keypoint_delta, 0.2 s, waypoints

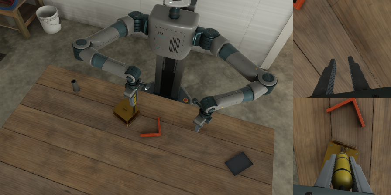R -48 1244 823, 0 100 0, -48 0 -88, 31. L 344 1319 689, 0 100 0, 68 0 74, 30. Base. Camera 1468, 2 82 57, 100 -2 0

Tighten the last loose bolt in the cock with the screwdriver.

R500505501486501472516501526 L500500500 B500500500
